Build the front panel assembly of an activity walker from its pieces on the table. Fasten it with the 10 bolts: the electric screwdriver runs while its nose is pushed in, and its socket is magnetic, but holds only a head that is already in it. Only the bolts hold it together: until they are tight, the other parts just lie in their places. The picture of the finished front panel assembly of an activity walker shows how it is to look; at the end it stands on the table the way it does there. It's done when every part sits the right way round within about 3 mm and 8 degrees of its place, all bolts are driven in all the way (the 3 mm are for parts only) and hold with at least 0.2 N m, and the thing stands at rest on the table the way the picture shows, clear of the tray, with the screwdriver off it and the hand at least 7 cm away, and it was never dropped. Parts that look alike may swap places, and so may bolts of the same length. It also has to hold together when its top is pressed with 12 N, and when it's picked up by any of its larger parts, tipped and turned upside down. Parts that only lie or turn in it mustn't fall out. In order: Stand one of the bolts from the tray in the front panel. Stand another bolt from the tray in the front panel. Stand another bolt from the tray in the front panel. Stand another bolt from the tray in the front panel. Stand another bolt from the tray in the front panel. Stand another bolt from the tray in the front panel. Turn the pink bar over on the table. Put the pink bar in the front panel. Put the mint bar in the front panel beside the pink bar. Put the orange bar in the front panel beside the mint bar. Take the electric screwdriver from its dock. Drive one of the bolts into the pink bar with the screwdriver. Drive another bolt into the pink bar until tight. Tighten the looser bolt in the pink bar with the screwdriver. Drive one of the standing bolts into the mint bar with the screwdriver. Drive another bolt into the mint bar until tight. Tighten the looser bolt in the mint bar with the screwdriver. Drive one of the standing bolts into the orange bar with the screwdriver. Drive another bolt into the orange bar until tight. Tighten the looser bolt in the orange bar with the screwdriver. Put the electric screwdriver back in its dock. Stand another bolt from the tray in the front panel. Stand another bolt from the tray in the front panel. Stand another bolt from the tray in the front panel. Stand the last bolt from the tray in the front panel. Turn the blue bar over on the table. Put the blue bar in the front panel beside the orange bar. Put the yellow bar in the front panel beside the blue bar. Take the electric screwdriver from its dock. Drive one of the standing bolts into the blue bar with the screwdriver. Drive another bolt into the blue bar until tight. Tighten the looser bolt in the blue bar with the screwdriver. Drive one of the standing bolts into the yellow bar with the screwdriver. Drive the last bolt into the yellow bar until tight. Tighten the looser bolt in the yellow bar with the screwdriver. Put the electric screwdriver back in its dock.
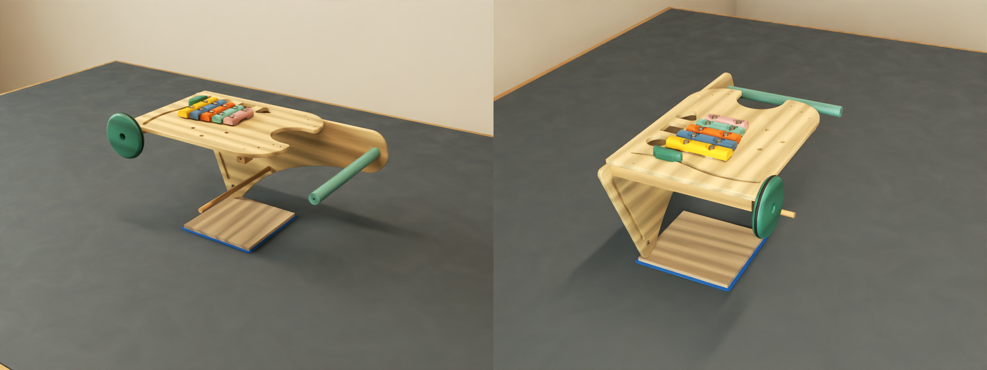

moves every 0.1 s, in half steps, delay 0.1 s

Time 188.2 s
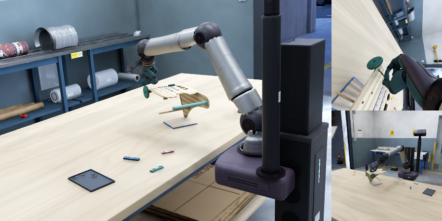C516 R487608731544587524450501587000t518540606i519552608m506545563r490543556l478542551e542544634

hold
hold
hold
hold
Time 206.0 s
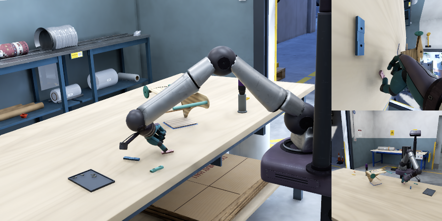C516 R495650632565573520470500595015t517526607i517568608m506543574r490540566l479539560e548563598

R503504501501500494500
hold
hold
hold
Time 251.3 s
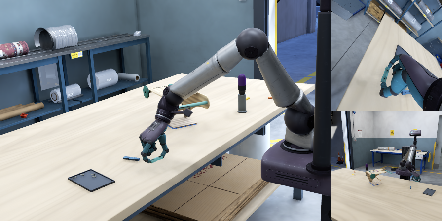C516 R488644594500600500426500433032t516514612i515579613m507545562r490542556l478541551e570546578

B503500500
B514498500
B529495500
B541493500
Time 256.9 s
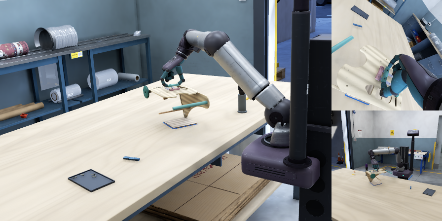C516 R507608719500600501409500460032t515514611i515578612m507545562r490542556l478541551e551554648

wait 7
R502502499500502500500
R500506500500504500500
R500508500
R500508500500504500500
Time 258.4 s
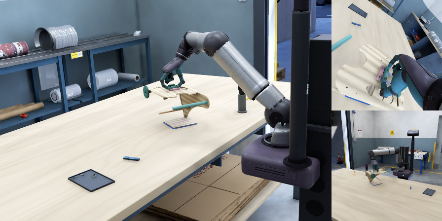C516 R507610719500600500408500462032t515514611i516578612m507545562r490542556l478541551e551554648

R501506497
R502506499
R502506499
R503504501
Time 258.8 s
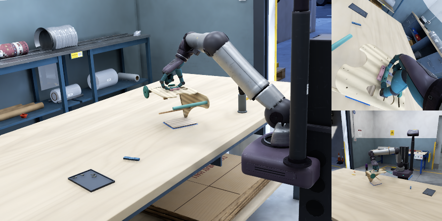C516 R507611719500600500408500462032t515514611i516578612m507545562r490542556l478541551e550554648

R502504499
R502502499
hold
Ri500497499
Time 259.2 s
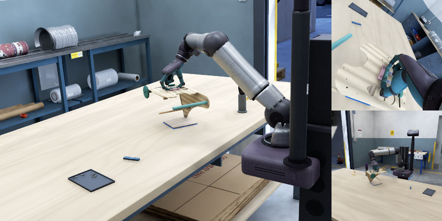C516 R507612719500600500408500462031t515515611i516577612m507545562r490543556l478541551e550554648

Rt500503499
hold
hold
Ri500498499
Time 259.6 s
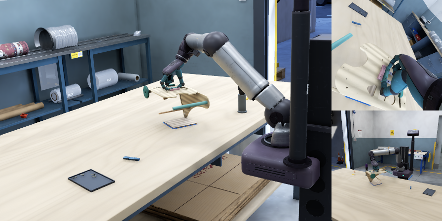C516 R507612719500600500408500462029t515517610i515577611m507545562r490543556l479542551e550554648

hold
hold
hold
hold
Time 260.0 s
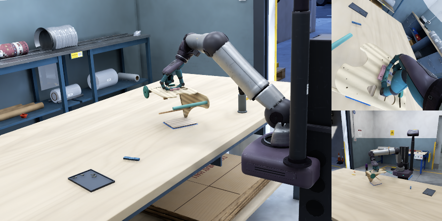C516 R507612719500600500408500462029t515517610i516577611m507545562r490543556l479542551e550554648

hold
Rt500501499
Rt500501500i500499500
Rt500499503i500502503
R502496499i500502504
Rt499499502
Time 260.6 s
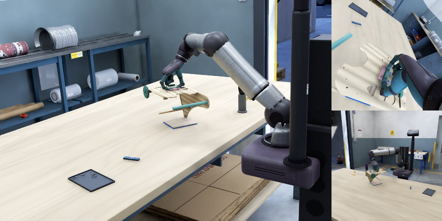C516 R507612719500600500408500462029t515517611i515577612m507545562r490543556l479542551e550554648

Rt499499502
Rt500498504i500503504
R503500501i500504505
R503498501t500498503
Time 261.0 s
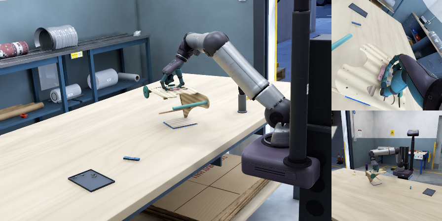C516 R507611719500600500408500462032t514515615i515579616m507545562r490543556l479542551e550554648

R503500501i500504503m500500501
R500498500t500498501
R502490499t499498501
R502480499t500499501i499501500
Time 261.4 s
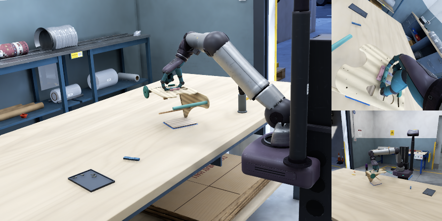C516 R507611719500600500408500462035t515513617i515582620m507545563r490543556l478542551e551554648

R502468499t501499500r500500501l500500501
R503464501t501498499i500501498m500499505r500499505l500498504
Rt500497499i500502498m500500506r500499505l500499504
R503488501m500500506r500499505l500499505
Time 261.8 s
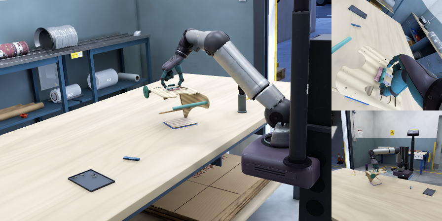C516 R506607719500600500408500462037t515512618i515583619m507545564r490542557l479541553e551553648

R502496499t500498500i500502500m500500506r500499505l500499504
Rr500499505l500499504
Rt500499500m500499503
hold
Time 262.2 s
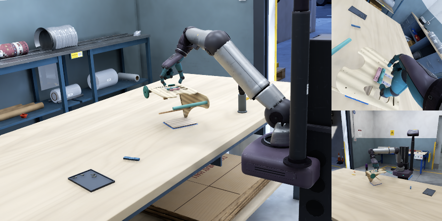C516 R507605719500600500408500462040t515509617i515585618m507544573r490541564l479539558e552553648

Rm500500501
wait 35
B500492500
B500477500
B500461500
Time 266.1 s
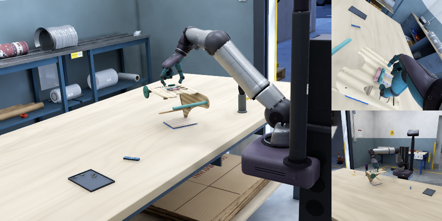C516 R507605720500600501408500462041t515509617i515585618m507544574r490541566l479539559e554553651

B499454500
B499456500
B500468500
B500485500
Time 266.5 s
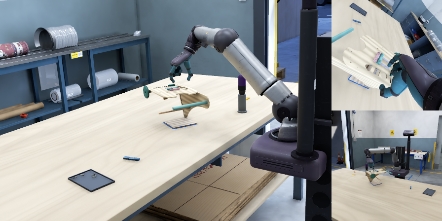C516 R519605736500600500408500462041t515509617i515585618m507544574r490541566l479539559e565553665

hold
hold
hold
hold
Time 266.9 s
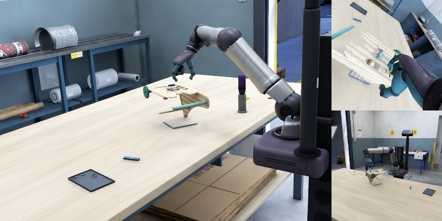C516 R520605736500600500408500462041t515509617i515585618m507544574r490541566l479539559e565553665

hold
hold
hold
hold
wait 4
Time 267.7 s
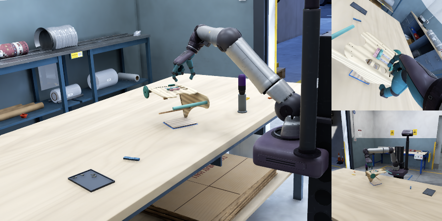C516 R520605737500600500408500462041t515509617i515585618m507544574r490541566l479539559e565553665

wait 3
R517492508500506500500
R541480519500514500500t500501499i500498497
R571476535500528500500t501510489i501489489
R594476548500540500500t500506498i500497500
R611482559500550500500t500505499i500496500m500500497r500500497l500500498
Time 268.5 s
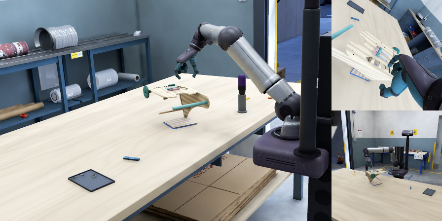C516 R525603739500600500405500469036t515512615i515581614m507544574r490541566l479539559e567552665

R617484562500554500500t500503500i500498500l501500497
R619484565500556500500t500503497i501495496m500500497r500500497
R619486565500556500500m500500497r500500497l501501497
R619486565500556500500i500500499m500500497r500500497
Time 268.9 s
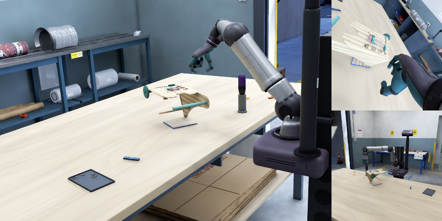C516 R545600750500600500400500499026t515518611i516575612m507544571r490541563l479539557e572549666

R620488562502556499500m500500497r500500497l500500498
R618488559502556499500m500500497r500500497l500500498
R618492559502558499500i500500499m500500497l500500498
R616498560500558500500m500500497r500501497l500501498
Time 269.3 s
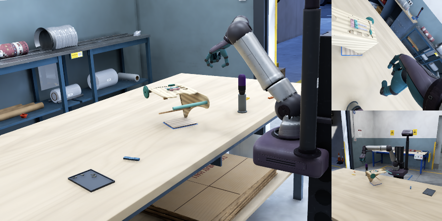C516 R565598761500600500405500532026t515519610i516575611m507544567r490541560l479540554e576548669

R615506561500556500500t500500499m500500497l500501498
R613518559500556500500
R615528558502556499500m500501498r500501499l500501499
R614544557502556499500
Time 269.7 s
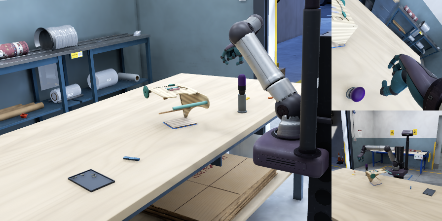C516 R585599772500600500422500562026t515519609i516575610m507544564r490541557l479541552e579550675

R611552556502556499500r500501499
R610560554502556499500r499501499
R607560554502558499500
R607560554502558499500
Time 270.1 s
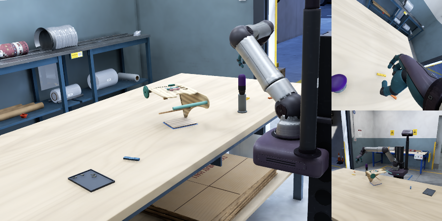C516 R607609783500600500451500587026t515519609i516575610m507545563r490543556l479542551e581556685

R607560554502556499500
R607560554502556499500
R606562552502556499500
R603564552500556500500
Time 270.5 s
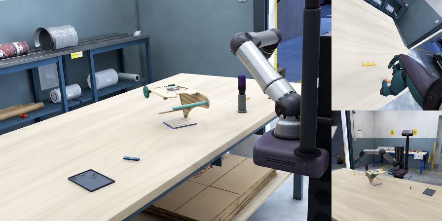C516 R623618791500600500478500598026t515519609i516575610m507545563r489543556l478542551e582563693

R602564550500554500500
R595560545502550499500
R583558539502546499500
R558552526502536499500
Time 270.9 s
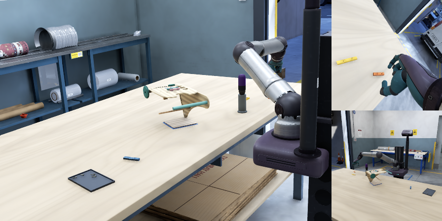C516 R643630801500600500514501599026t515519609i516575610m507545563r489543556l478542551e588577705

R534546516502524499500
R516532506502514499500
R506520501
hold
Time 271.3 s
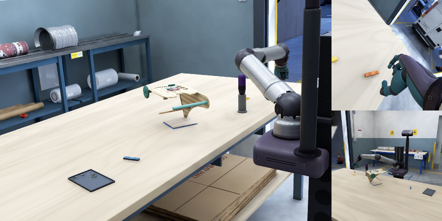C516 R649638804500600500528500596026t515519609i516575610m507545563r489543556l478542551e589582708

R499502498
hold
hold
hold
hold
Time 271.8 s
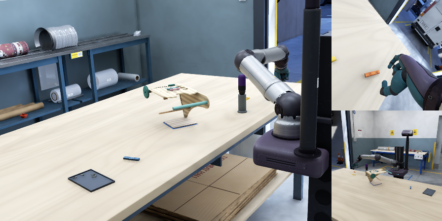C516 R649639804500600500529500596026t515519609i516575610m507545563r489543556l478542551e589583708

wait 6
R501498497500502500500
R496502498500514500500t500499502i500501502m500500501r500500501l500500501
R492506498500532500500t500495507i499506506m500499505r501497503
R489508498500540500500t500491509i499509509m500500508r501498506l501498505
R496508498500538500500t500490508i500510508m500501507l500498504e466558506
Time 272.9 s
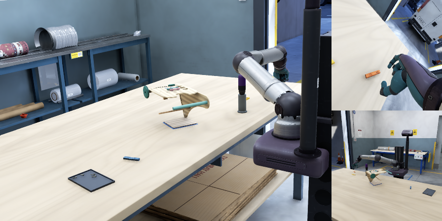C516 R648640804500600500542500591034t515514615i515581617m507544567r490540559l478541553e585586708

R497506499500530500500t499494504i500506504m500500506r500500504l500499503e469604518
R494504499m500499504l500500502e476602518
Rt500498500r500500504l501499504
Rr500500502l500500502
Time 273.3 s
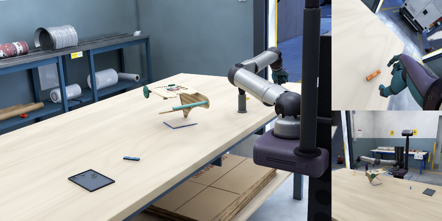C516 R647641805500600500554500584043t515508620i515587621m507544574r490540564l479540557e580601711

R501498497r500500502l500500502
Rr500500501l500500501
hold
hold
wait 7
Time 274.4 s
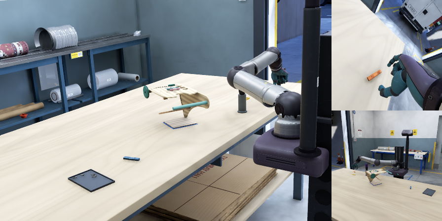C516 R647641805500600500553500584044t515506619i515587621m507544574r490540566l479539559e581601711

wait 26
R499494503504498499500
R499486510510496501500
R499478520519494500500
R502468528527492501500e497478492
R501458535536492500500e495468489
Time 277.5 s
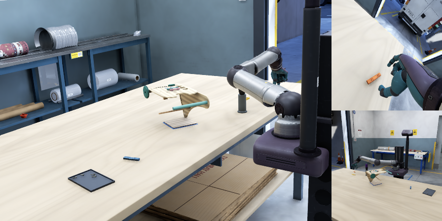C516 R647638808500600509551492586044t515506619i515587621m507544574r490540566l479539559e580600710

R506448539542494499500e496458486
R513436537547498495500e495452484
R522430533552502495500e495448482
R532426522553510494500e495442477
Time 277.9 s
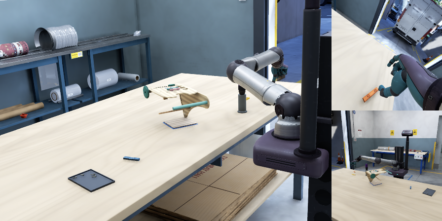C516 R649628816501594535548469582044t515506619i515587621m507544574r490540566l479539559e580592708

R541428511552520492500e495440474
R546436501547528488500e497440473
R546446494539534484500e501444476
R546460489529540483500e506450480
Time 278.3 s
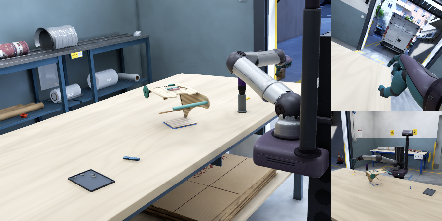C516 R656617819511581557554447565044t515506619i515587621m507544574r490540566l479539559e579584705

R545476485518544483500
R541498485506546491500e524466493
R533522485494548499500
R523548480483548511500e544478505
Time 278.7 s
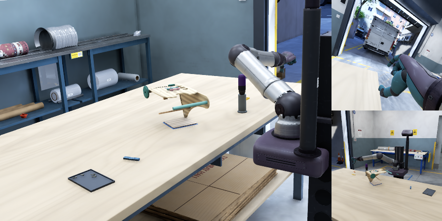C516 R664613817532574560564437544044t515506619i515587621m507544574r490540566l479539559e581575702

R507566474470544520500e546482508
R485574467462536530500e543484507
R463578462457526536500e542482506
R445572460454518540500e538482504
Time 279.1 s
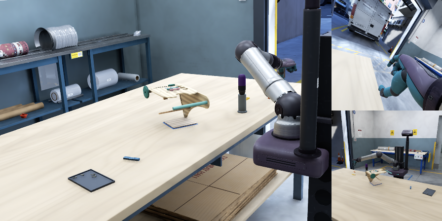C516 R665626812534586537581453535044t515506619i515587621m507544574r490540566l479539559e589572703

R433562460455508541500
R426550465459502539500e533486502
R430538470464496536500
R437526474470494531500e520496501
